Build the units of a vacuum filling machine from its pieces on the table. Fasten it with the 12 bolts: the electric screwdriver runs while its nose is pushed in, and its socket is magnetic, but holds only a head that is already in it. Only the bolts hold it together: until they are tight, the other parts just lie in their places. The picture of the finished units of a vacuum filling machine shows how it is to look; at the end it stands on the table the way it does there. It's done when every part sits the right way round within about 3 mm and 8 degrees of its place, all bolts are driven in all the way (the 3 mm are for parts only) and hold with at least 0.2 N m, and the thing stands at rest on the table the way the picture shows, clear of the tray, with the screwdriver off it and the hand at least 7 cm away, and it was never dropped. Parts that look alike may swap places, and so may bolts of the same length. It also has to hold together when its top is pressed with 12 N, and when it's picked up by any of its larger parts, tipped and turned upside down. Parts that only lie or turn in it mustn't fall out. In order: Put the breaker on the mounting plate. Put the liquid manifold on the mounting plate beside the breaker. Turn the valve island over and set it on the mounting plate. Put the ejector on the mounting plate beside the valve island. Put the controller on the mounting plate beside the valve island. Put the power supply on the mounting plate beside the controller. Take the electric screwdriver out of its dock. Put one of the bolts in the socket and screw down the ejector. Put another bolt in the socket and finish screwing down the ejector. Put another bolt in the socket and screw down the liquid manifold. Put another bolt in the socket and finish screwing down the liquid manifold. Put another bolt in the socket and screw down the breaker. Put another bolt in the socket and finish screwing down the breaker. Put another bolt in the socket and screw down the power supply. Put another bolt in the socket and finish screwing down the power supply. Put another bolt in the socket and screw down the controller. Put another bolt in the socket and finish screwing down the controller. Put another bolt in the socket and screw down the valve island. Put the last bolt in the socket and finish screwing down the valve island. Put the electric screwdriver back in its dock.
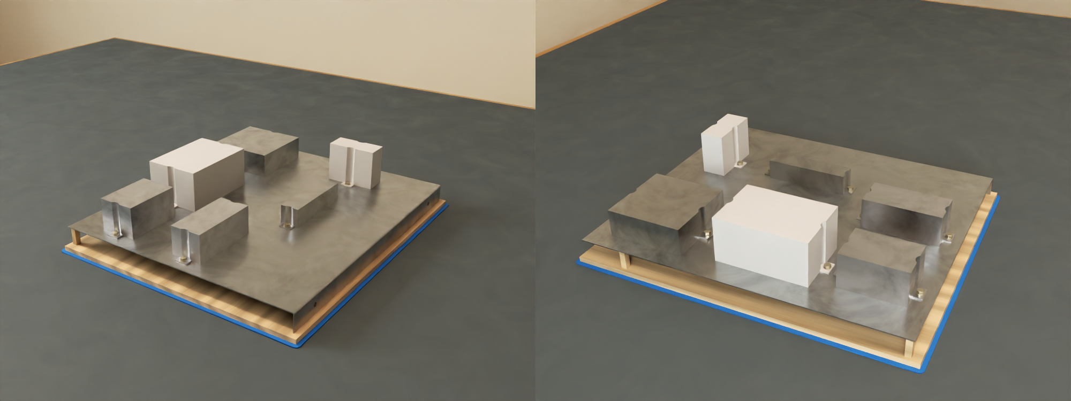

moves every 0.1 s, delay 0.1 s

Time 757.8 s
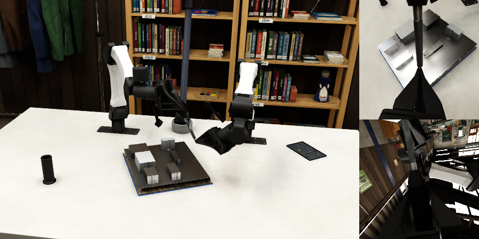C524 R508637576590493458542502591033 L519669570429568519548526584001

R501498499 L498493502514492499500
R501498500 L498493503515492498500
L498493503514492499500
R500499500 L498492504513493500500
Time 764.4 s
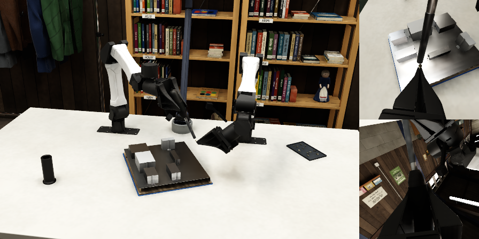C524 R507637575572495431568485572033 L521671571425566503525525593001

R502485501486484502500 L499500501497518498500
R501485501486484502500 L500500501498514498500
R501485501487485501500 L500500500498511498500
R501487501488488501500 L501500500499507499500
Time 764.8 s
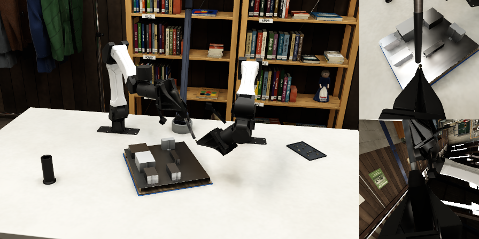C524 R508637576585493448552497585033 L521671571428568516545527585001

R501487500490492500500
R501487500492495499500
R501486499493497498500
R500487499
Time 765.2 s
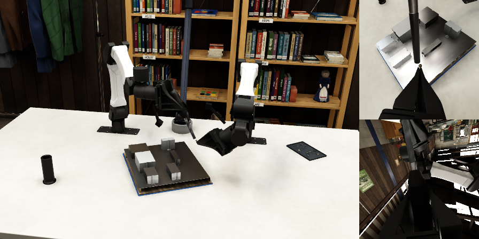C524 R508637576590493457543502590033 L521671571429568519549528583001

R500487499
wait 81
L499500500
L499499500499501500500
L499497500
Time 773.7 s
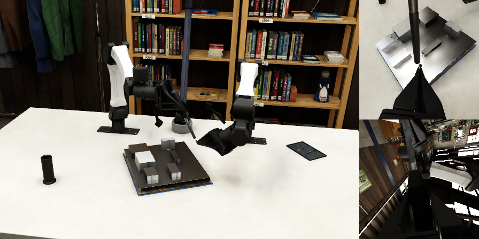C524 R508637576590493458542503590033 L521670571429568519549528583001

L499497500499501501500
L499497500
L498497500500500500500
L498497500
